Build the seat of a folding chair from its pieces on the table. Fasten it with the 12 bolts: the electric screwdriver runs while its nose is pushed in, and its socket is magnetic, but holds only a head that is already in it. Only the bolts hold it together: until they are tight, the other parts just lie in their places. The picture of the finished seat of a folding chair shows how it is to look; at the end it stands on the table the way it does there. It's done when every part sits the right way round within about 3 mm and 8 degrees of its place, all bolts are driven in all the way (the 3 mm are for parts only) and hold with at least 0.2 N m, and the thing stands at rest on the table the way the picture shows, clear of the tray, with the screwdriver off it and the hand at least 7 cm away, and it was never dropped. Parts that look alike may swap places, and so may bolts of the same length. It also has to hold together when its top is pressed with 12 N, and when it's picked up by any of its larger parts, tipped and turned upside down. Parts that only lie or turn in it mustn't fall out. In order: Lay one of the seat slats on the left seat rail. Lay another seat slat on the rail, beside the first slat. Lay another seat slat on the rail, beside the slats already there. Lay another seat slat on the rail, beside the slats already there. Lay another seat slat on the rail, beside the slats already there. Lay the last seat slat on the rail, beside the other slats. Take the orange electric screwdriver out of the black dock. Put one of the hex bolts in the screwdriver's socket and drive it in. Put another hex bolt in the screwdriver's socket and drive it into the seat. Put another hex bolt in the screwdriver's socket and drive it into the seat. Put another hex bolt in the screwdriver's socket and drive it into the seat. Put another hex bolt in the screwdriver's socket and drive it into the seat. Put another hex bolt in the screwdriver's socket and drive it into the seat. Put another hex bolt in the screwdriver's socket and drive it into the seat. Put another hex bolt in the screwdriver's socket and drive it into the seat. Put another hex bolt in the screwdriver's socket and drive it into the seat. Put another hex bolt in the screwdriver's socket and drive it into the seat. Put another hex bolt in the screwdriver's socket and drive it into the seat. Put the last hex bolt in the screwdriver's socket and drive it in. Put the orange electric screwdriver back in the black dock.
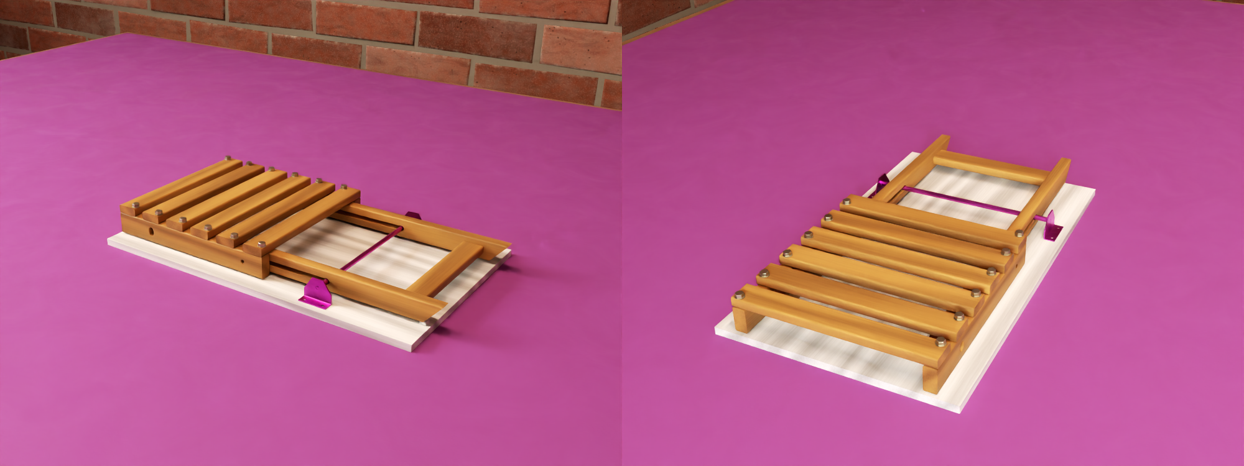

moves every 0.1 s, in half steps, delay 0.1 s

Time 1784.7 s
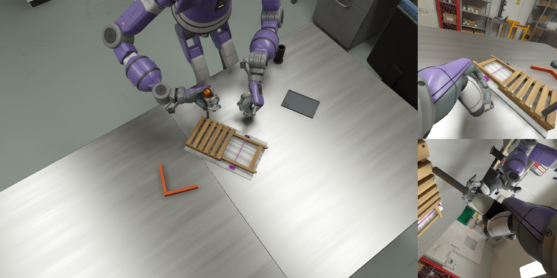C563 R503732398574503433567505574000t536565602i520537570m505535569r491532563e406706465 L527762411441571461445500583003t517466606i518440608m506457574r490460566e564737523

hold
hold
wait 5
Rt498505496
hold
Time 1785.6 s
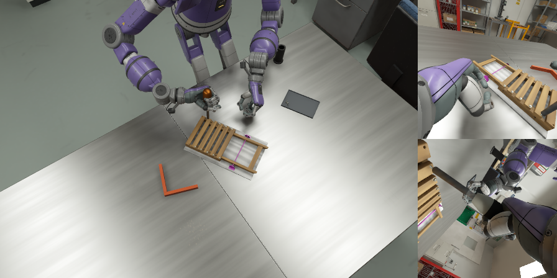C563 R503732398574503433567505574000t536565602i520537570m505535569r491532563e406706465 L527762411441571461445500583003t517466606i518440608m506457574r490460566e564737523

Rr500512490
hold
hold
Rm500510487r499512490
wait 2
Rt498504498
hold
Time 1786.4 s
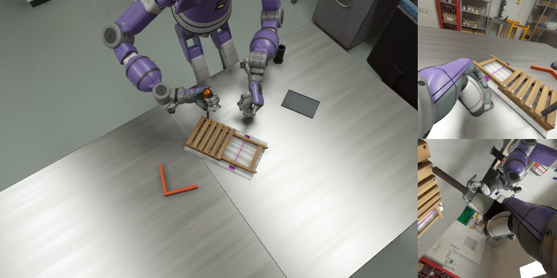C563 R503732398574503433567505574000t536566601i520537570m505535569r491532563e406706465 L527762411441571461445500583003t517466606i518440608m506457574r490460566e564737523

hold
hold
hold
Rr498512490
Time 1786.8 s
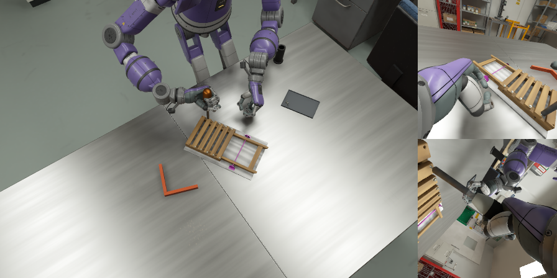C563 R503732398574503433567505574000t536565601i520537570m505535569r491532563e406706465 L527762411441571461445500583003t517466606i518440608m506457574r490460566e564737523

hold
hold
hold
hold
hold
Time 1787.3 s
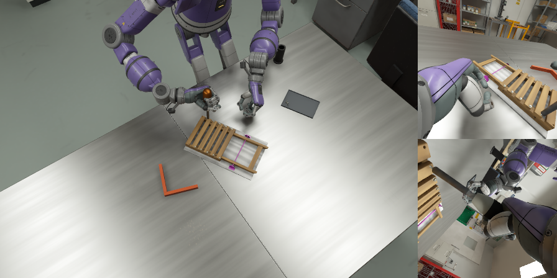C563 R503732398574503433567505574000t536565601i520537570m505535569r491532563e406706465 L527762411441571461445500583003t517466606i518440608m506457574r490460566e564737523

hold
hold
Rr499512490
hold
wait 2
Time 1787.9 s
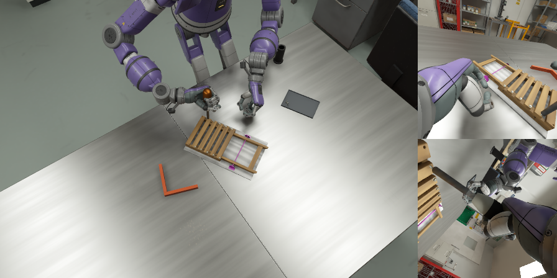C563 R503732398574503433567505574000t536565601i520537570m505535569r491532563e406706465 L527762411441571461445500583003t517466606i518440608m506457574r490460566e564737523

hold
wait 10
R500504500500500500500
R500508500498500500500
R500510500
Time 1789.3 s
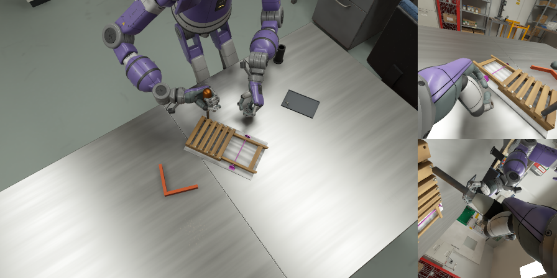C563 R503733398574503433567505574000t536565601i520537570m505535569r491532564e406707465 L527762411441571461445500583003t517466606i518440608m506457574r490460566e564737523

R500510500498500500500
hold
hold
R500506498
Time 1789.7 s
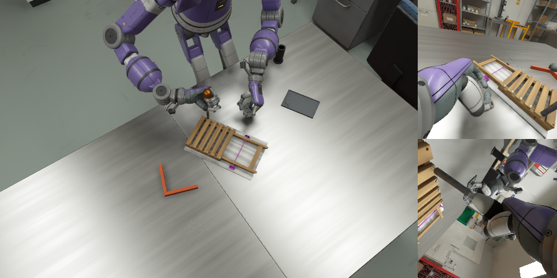C563 R503733398574503433567506574000t536565601i520537570m505535569r491532564e406707465 L527762412441571461445500583003t517466606i518440608m506457574r490460566e564737523

R500508498t499505498
Rm501510487
R498506500
hold
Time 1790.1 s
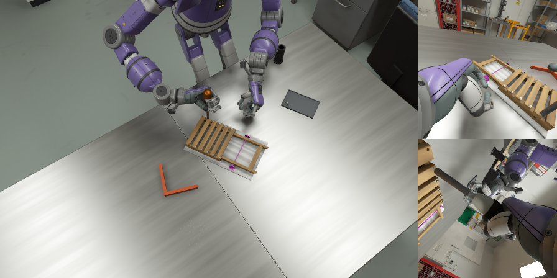C563 R503734398574503433567506574000t536565603i520537570m506535569r491532564e406707465 L527762412441571461445500583003t517466606i518440608m506457574r490460566e564737523

hold
hold
R500508500t498505496m500510487
hold
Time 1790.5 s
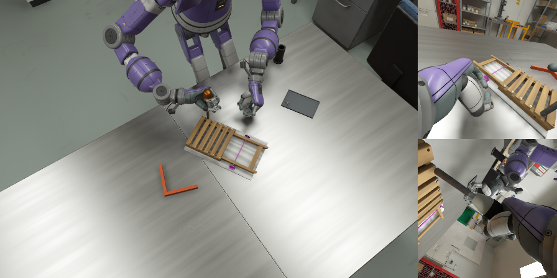C563 R503734398574503433567506574000t536565603i520537570m506535569r491532564e406707465 L527762412441570461445500583003t517466606i518440608m506457574r490460566e564737523

hold
Rt498505497
hold
Rr500512490
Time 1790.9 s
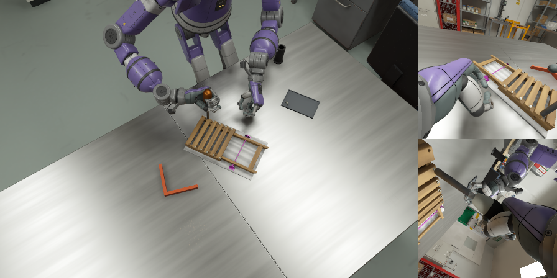C563 R503734398574503433567506574000t536566601i520537570m506535569r491532564e406707465 L527762412441570461445500583003t517466606i518440608m506457574r490460566e564737523

hold
hold
Rr499512490
R498508500
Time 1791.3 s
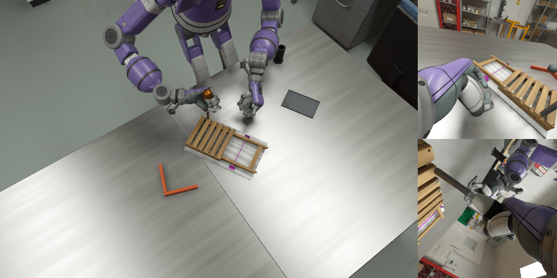C563 R503734398574503433567506574000t536565602i520537570m506535569r491532564e406707465 L527762412441571461445500583003t517466606i518440608m506457574r490460566e564737523

hold
R500506500
Rm499510487
R500506500
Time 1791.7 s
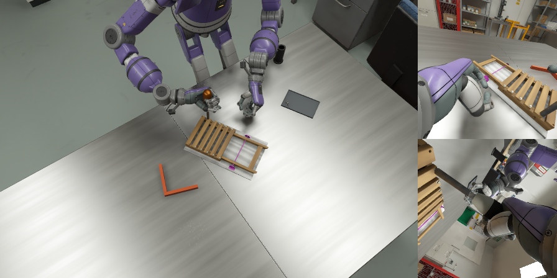C563 R503734398574503433567506574000t536565602i520537570m506535569r491532564e406707465 L527762412441570461445500583003t517466606i518440608m506457574r490460566e564737523

hold
hold
hold
R498508500
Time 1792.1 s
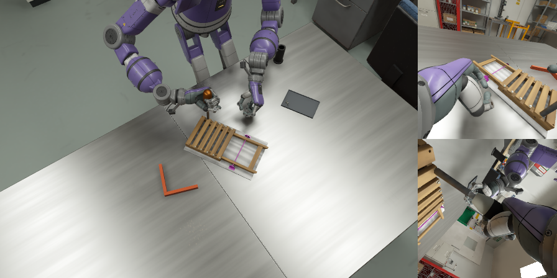C563 R503734398574503433567506574000t536565602i520537570m505535569r491532564e406707465 L527762412441571461445500583003t517466606i518440608m506457574r490460566e564737523

Rt498504498m500510487
hold
Rr498512490
hold
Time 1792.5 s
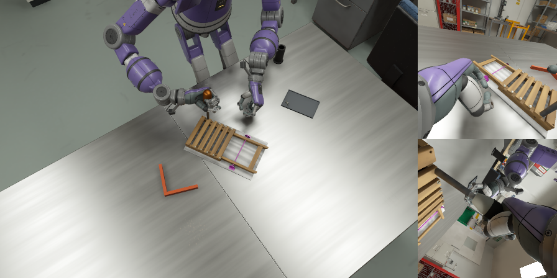C563 R503734398574503433567506574000t536565602i520537570m505535569r491532564e407707465 L527762412441570461445500583003t517466606i518440608m506457574r490460566e564737523

hold
hold
hold
R500508498m501510487
